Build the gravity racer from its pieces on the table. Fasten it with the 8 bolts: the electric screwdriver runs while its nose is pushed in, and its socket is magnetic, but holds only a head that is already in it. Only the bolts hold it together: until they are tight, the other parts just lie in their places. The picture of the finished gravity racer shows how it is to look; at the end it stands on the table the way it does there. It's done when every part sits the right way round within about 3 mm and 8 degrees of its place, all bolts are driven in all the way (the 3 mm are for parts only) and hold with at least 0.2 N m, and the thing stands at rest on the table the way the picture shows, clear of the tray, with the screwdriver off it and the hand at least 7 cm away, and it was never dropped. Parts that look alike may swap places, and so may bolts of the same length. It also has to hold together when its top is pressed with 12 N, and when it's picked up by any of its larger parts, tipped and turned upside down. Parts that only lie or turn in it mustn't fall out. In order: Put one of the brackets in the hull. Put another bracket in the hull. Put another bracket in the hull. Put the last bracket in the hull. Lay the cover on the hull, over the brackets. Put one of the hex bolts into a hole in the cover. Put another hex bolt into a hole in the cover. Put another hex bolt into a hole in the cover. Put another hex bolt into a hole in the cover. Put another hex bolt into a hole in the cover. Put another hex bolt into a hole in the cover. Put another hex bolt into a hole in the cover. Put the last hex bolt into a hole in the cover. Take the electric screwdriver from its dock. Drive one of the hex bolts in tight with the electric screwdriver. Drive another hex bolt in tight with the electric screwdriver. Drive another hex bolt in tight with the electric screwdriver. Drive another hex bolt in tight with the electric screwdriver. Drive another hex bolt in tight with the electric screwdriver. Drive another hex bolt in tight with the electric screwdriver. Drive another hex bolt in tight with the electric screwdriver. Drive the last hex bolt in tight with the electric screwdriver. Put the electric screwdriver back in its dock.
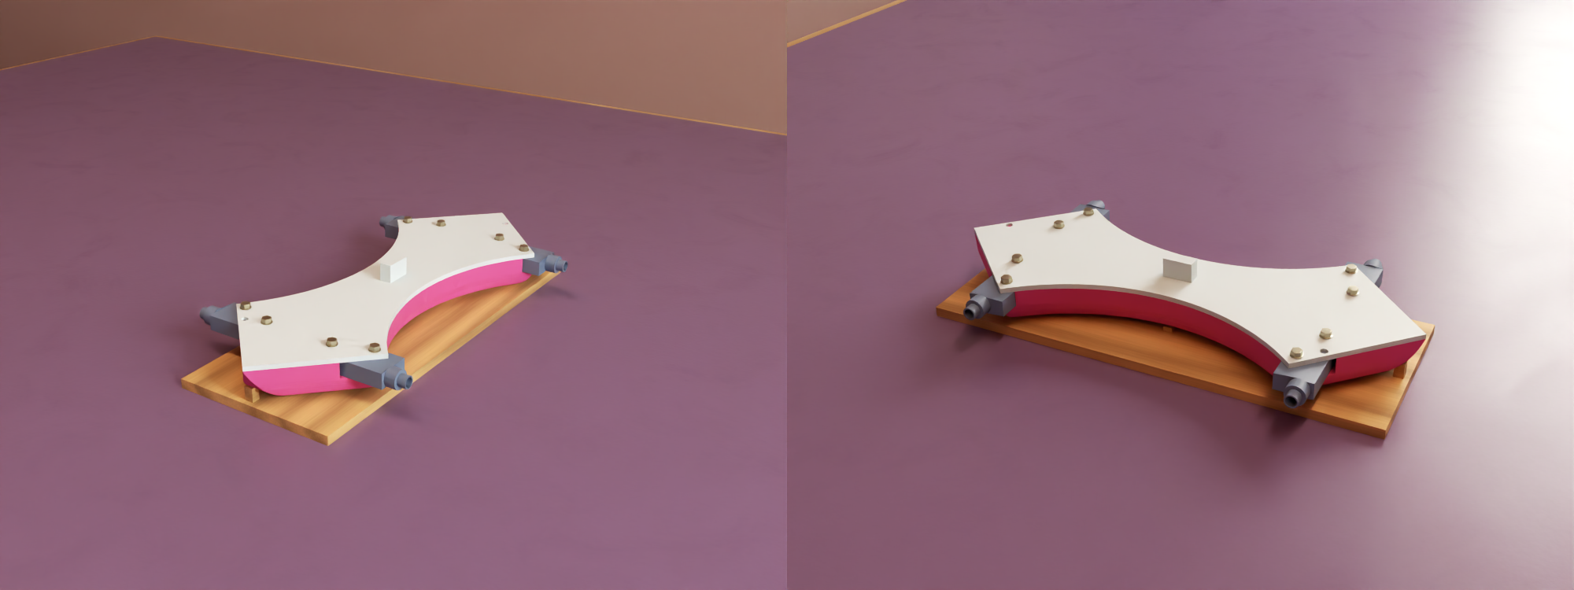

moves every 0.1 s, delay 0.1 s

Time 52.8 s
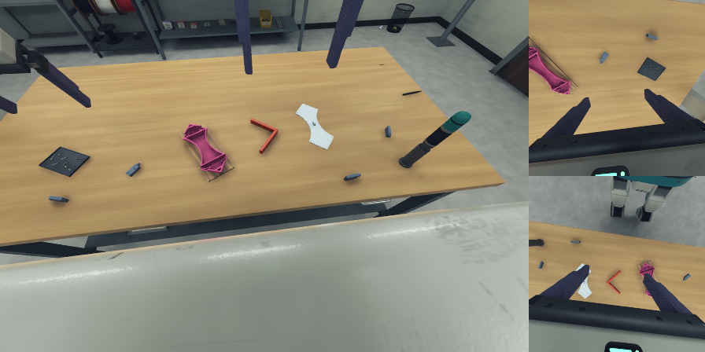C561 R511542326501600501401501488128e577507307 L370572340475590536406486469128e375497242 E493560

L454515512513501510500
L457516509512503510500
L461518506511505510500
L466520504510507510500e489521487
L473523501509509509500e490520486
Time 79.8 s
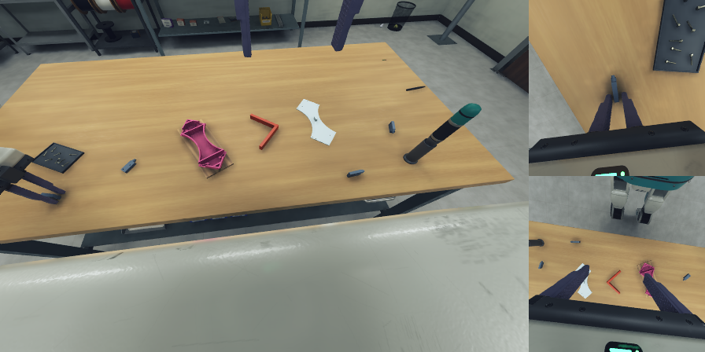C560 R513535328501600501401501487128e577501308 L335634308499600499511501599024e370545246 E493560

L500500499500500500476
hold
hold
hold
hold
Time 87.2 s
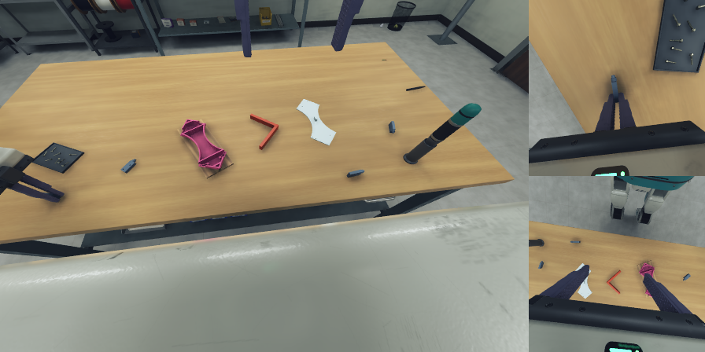C560 R512535328501600501401501487128e577501308 L335632308499600499511501599009e370544245 E493560

L500484500
L500478501
L500474500
L500478500
L500486501
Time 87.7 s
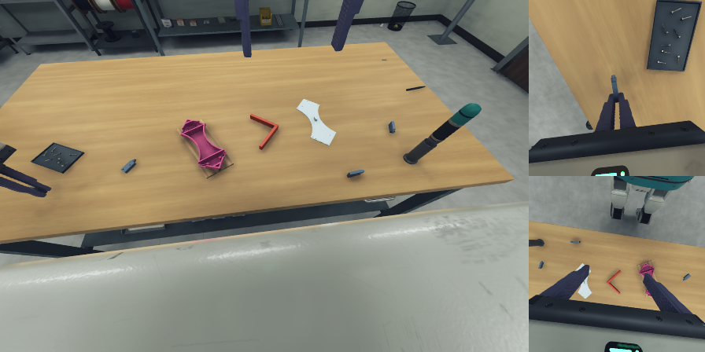C560 R512535328501600501401501487128e577501308 L335622308499600499511501599009e369541243 E493560

L500493501
hold
hold
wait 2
B503500502
R497500500500499500500 L497500495 B515500509
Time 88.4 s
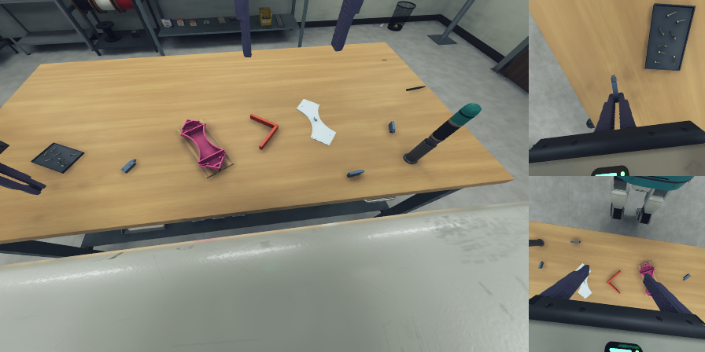C560 R512534328501600501401501487128e577501308 L335619308500600499511501599009e368540242 E493560

R492500501500498500500 L493501488500498500500 B530500519
R488501504499497500500 L491502484500497500500 B543501526
R487501504499497500500 L492502483499497499500 B549502530
R491501501500498500500 L494501487 B547502529
L497500495500499500500 B538501524
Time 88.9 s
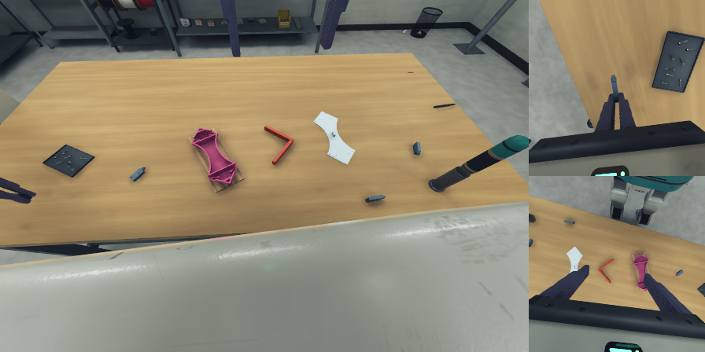C561 R504535331501600500402501480128e569501312 L328620298500600499505501600009e365539235 E493560

R504499498501501500500 L503499505 B524500515
R511499498501502500500 L508498514500502501500
R514499497500503500500 L510498518500504500500
R511499497500503500500 L508498515501503500500
R505500500 L504500510
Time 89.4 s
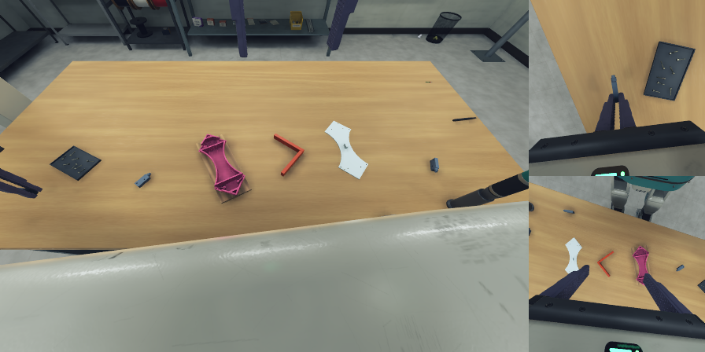C560 R510534325501600501401501486128e574501305 L332619304500600499511501599009e366540239 E493560

R502500501500501500500 L502501506500501500500
R501500500
hold
hold
hold
hold
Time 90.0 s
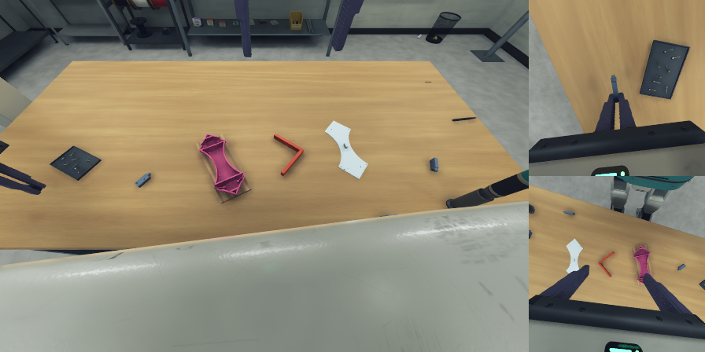C560 R510535326501600501401501487128e575501305 L333619306500600499511501599009e366540240 E493560

hold
L500500500
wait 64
E504492
E513471
E523447
E527436
E522447
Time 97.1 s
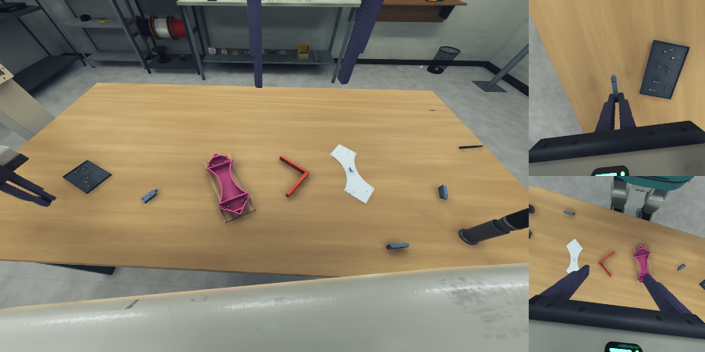C555 R515536322501600501400501492128e578502299 L336620311500600499516501599009e366541244 E497550

hold
hold
hold
hold
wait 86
R499501500500500500460 L502500500500501500500
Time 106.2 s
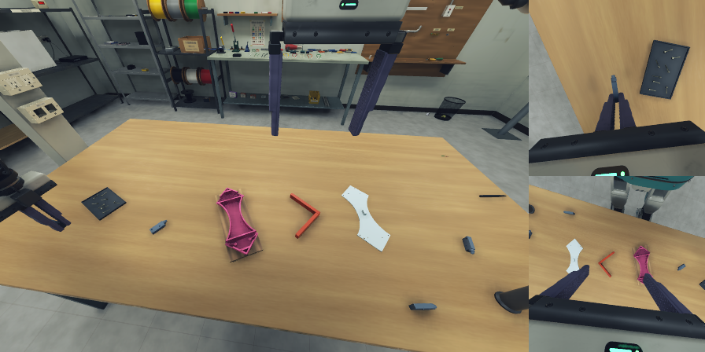C543 R523535321501600501400501500128e584502293 L344620324499600499524501597009e369541254 E500544

R494507500501501501460e502498498 L509499499499504498500
R487515499501503503460e505496496 L519497497498507495500
R479525498502505506500e506496496 L533495495498512491500
R473533497502506508460 L544494493498517488500
R468537497502507509460 L551494493497520486500
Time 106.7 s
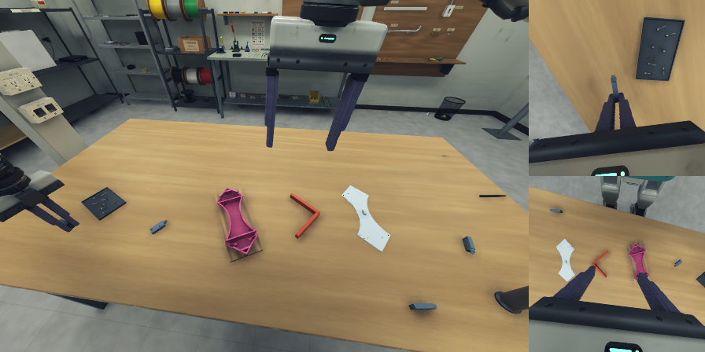C543 R514546320494600504400494506082e586502293 L358618322511599496542499591009e368540252 E500544

R466539499502508509460 L554494494498521484500
R466540499502508509474 L556493495499521484500
R466541499502508509500 L556492495500521484500
R466541498502508510500 L556492495501520483500
R467541497502507510500 L555492495503519482500
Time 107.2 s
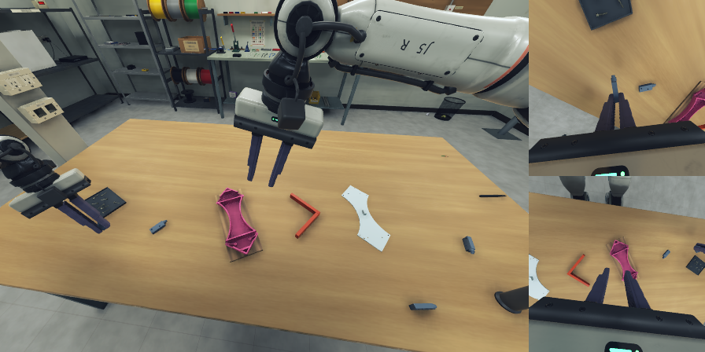C543 R497566320480598509404479520035e584511297 L385614319533593486570486570009e369542254 E500544

R467541498502507510500 L555492493504519482500
R467542499501507510500 L555491493504519482500
R469540500501507509500 L553491494505518482500
R473536501501506508500 L553491494506517482500e503505506
R481527500501504506500 L554491494507516481500
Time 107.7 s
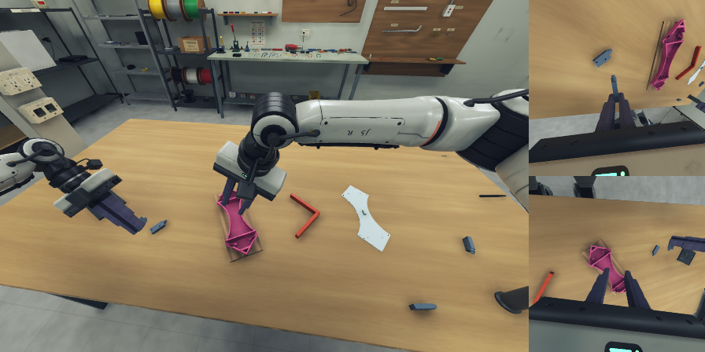C543 R479589319465593514413462531035e579524301 L415609315556580478580455540009e370545256 E500544

R490518501 L554491495508515481500
R496508501 L554491494509514480500
R499502500500500501500 L553491494510513480500
L554492495511513480500
L554493496511512480500
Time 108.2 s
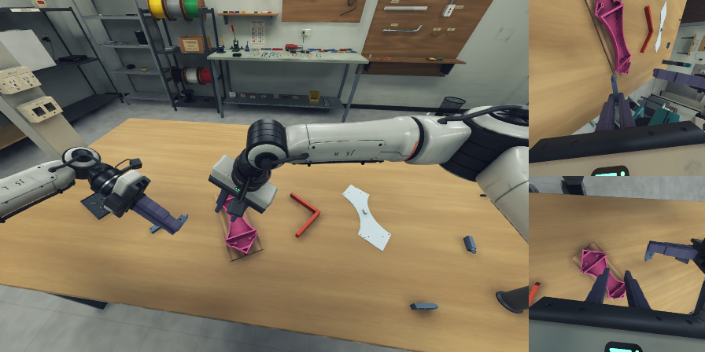C544 R476600319461591516415458533035e577535302 L449609311576558470561421504009e375557262 E500544

L551495495510510482500
L545497495509507485500
L533499496506504490500
L520501497503502494500
L509501498502501497500
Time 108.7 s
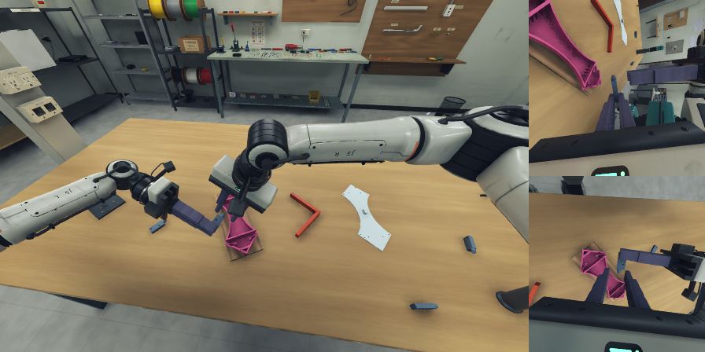C544 R476600319461591516415458533035e577535302 L470607309584543467540409485009e380565266 E500544

hold
hold
hold
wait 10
R500501501
R498505502
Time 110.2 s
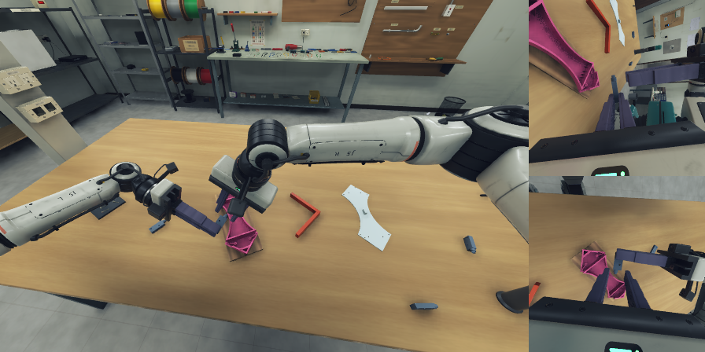C544 R476600319461591516415458533035e577535302 L471607309584542467539409485009e380565266 E500544

R496509503501500500500
R495512503
R495514502501501500500
R495512502
R496507502
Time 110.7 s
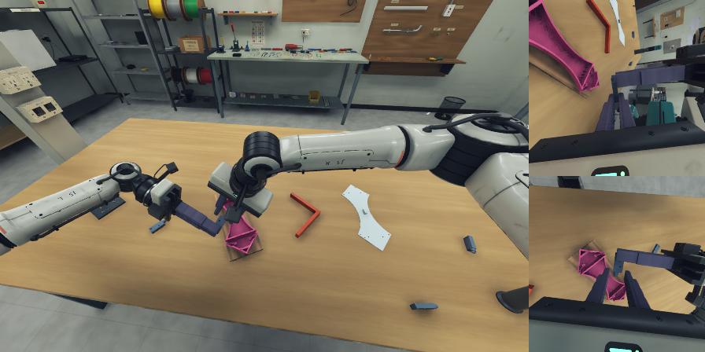C544 R473606320462591517416458533035e574538302 L471607309584542467539409485009e380565266 E500544

R498504501
hold
R500500500
R500499500500500500478
hold
hold
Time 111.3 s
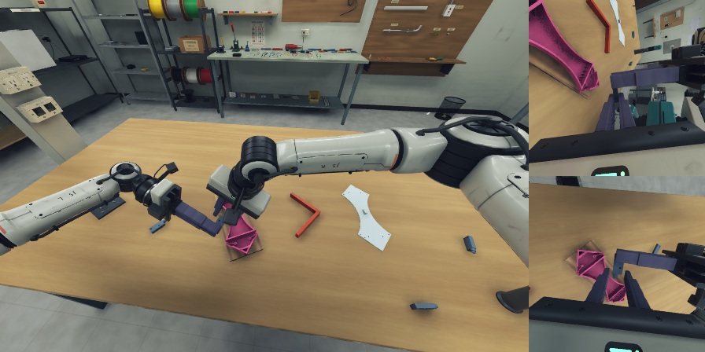C544 R473607320462591518416458533035e574539302 L471607309584542467539409485009e380565266 E500544

hold
R500500500
hold
hold
R500500500500500500490
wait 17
L500500500500500500515
L500500500500500500514
hold
hold
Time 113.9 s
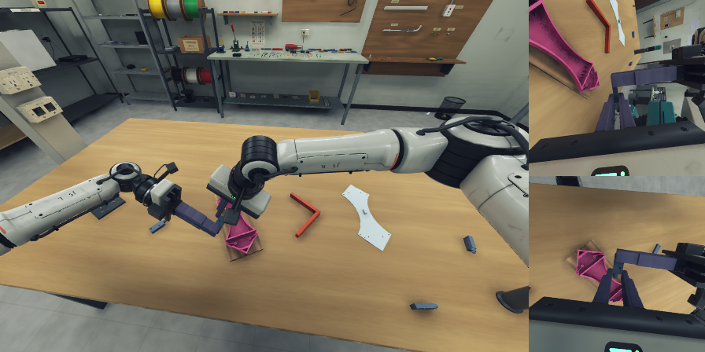C544 R473607320462591518416458533021e574539302 L471607309584542467539409485009e380565266 E500544

hold
hold
hold
R502501499 L498499501
R505502498 L495498502
R512506496498502499500 L489495504499500501500
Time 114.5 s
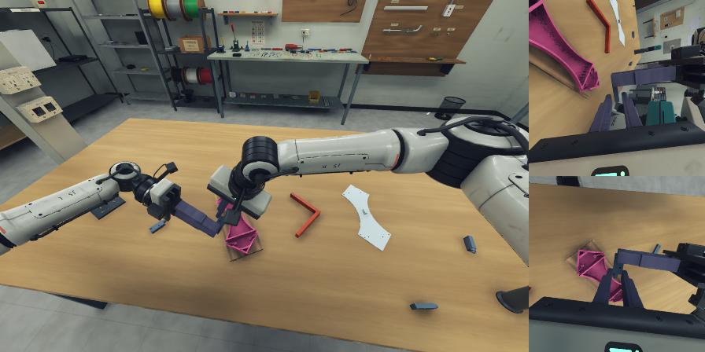C544 R473607320462591518416458533021e574539302 L470607309584542467539409485023e380565266 E500544

R519510495496506498500 L484491506499499501512
R524513495493512495500 L480490508496496504500
R527515497490518493500 L477492509491493508500
R527516501488522492500 L477495510487489513500
R526516505488524491500 L478498510484486517500
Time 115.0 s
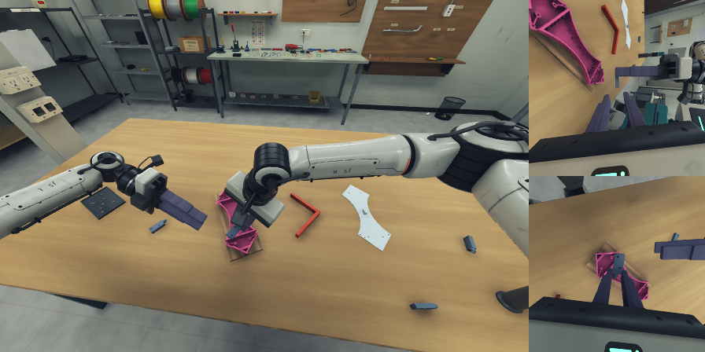C544 R487615319474596512425472560021e579541301 L459603314582549470551414501035e377560265 E500544

R525517506489524489500 L479502510483483518500
R523518507491524489500 L480504509483481518500
R519520507493523490500 L480506508483480517500
R515522505494521491500 L480507509484479517500
R510519503496515493500 L480508509484478516500
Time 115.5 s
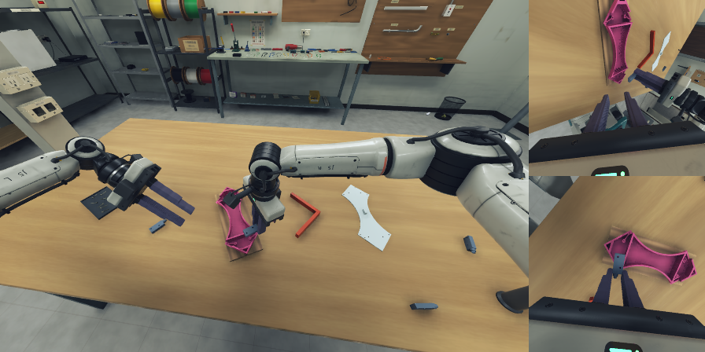C544 R498626322497600501457497590021e573544302 L447605319572567480567443548035e374553262 E500544

R504514502498508496500 L480509509485477515500
R501509502500504498500 L480510509486476515500
L480510510487475515500
R500500500500500500500 L480510510488474514500
L479509510489473513500
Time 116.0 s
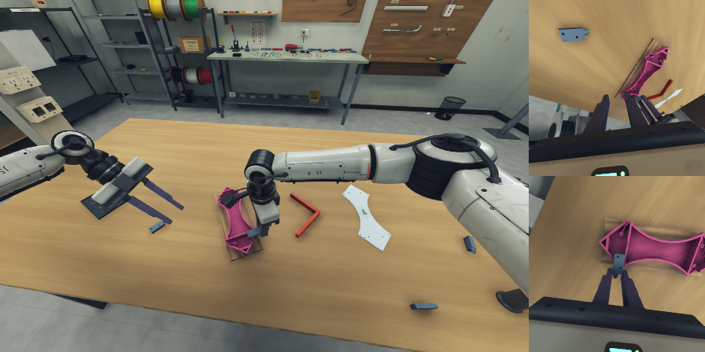C544 R499630323501600500465500594021e570546302 L437610324559580490549475583035e373549261 E500544

L479510510489473512500
L479511510490472511500
L479511510492472511500
L479510509493471511500
L480511509493470510500
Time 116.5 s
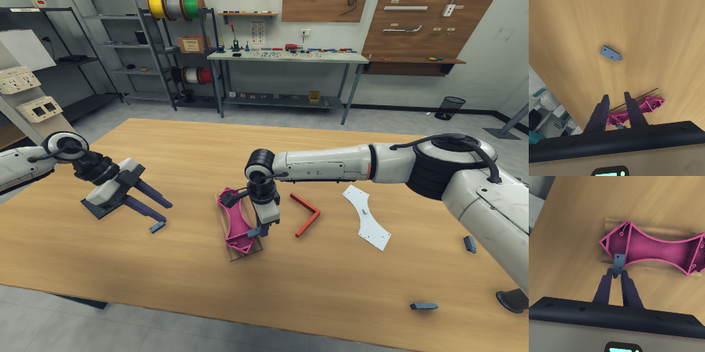C544 R500630323501600500465501594021e570546302 L424616330540591503495499600035e371547258 E500544

L480512508494470509500
L482513508496470508500e498495498
Re499497500 L484514508497470507500
L487515507498471506500e500501499
L491518504499474505500
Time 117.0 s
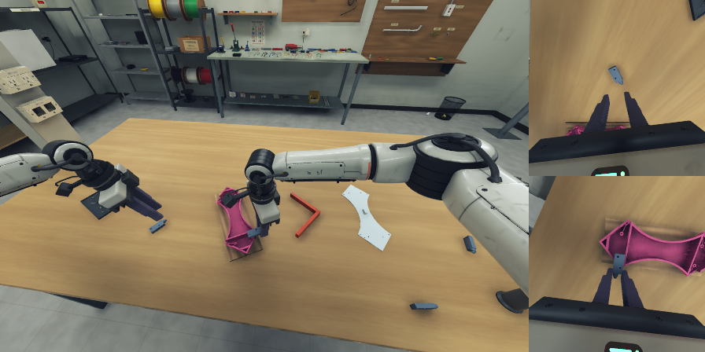C544 R500629323501600500465500594021e570545302 L414624335522597514441502581035e370545257 E500544

L494518502499481504500
L497513502500488502500
L499509501500494501500
hold
hold
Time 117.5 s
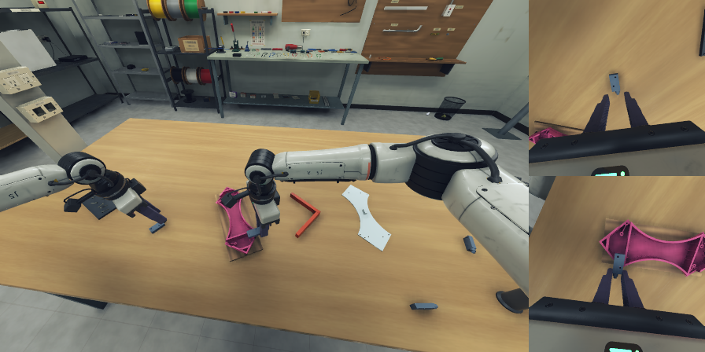C544 R500630323501600500465501594021e570545302 L413630335515597517426500567035e371547258 E500544

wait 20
R500502500
R500503500501500499500
R499505500
R499507500
R500508500500501500500
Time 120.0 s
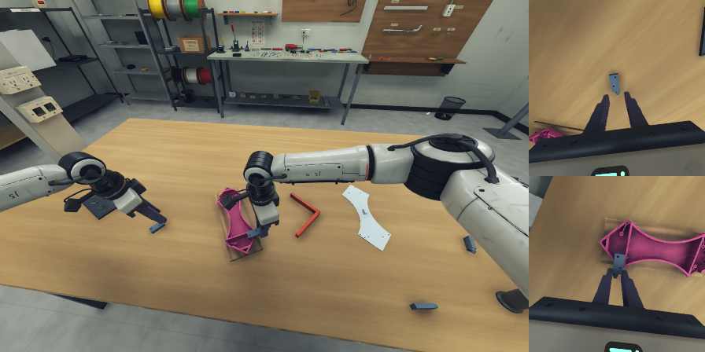C544 R499631323502600501465500594021e569546302 L413630335515597517426500567035e371547258 E500544

R500506500
R499503500
R499501501
hold
hold
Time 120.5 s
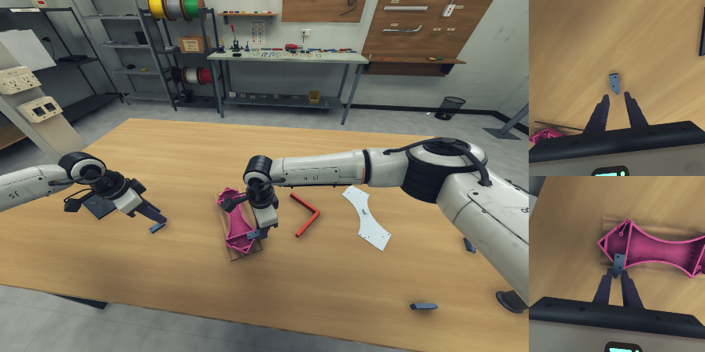C544 R499634323502600501465500594021e569547302 L413630335515597517426500567035e371547258 E500544

hold
hold
hold
hold
hold
hold
hold
hold
hold
hold
hold
hold
hold
hold
hold
hold
hold
hold
hold
hold
hold
hold
hold
hold
hold
hold
hold
hold
R501500501
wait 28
R500500500500500500514
R500500500500500500512
hold
hold
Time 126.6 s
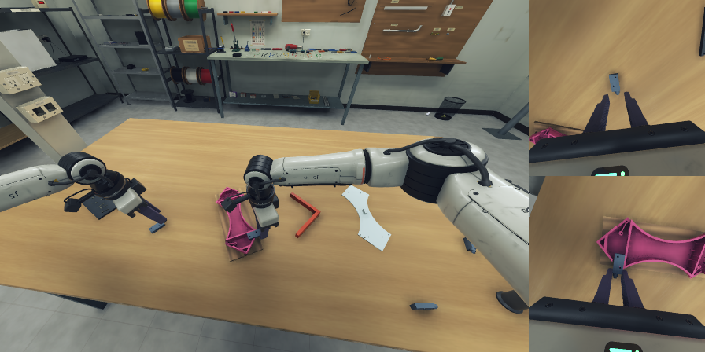C544 R499634323502600500465500594021e569547302 L413630335515597517426500567035e371547258 E500544

hold
hold
hold
R500495500
R499489499
R499486499
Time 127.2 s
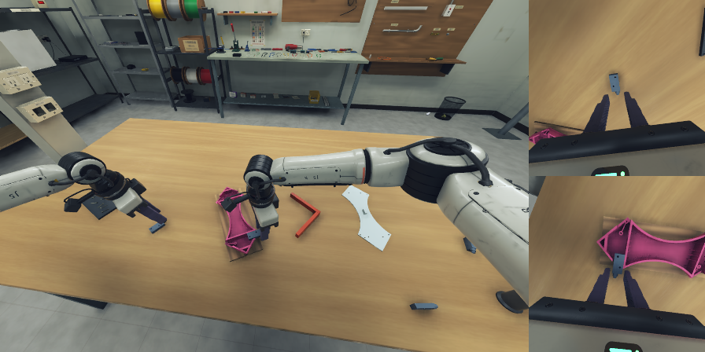C544 R499633323502600500465500594033e569547302 L413630335515597517426500567035e371547258 E500544

R500487500
R500492501
hold
R500500500
hold
